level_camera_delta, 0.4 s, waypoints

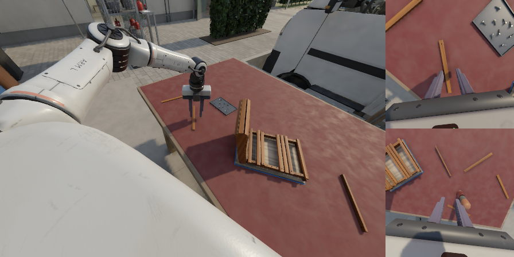R 484 274 -39, -1 100 -1, 57 0 -82, 32. L 18 497 518, 0 100 0, 100 0 -1, 40. Base. Head 35 50. Camera 532, 0 77 64, 100 0 0

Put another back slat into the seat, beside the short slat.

R500500500 L488496488500500500500 B500500500
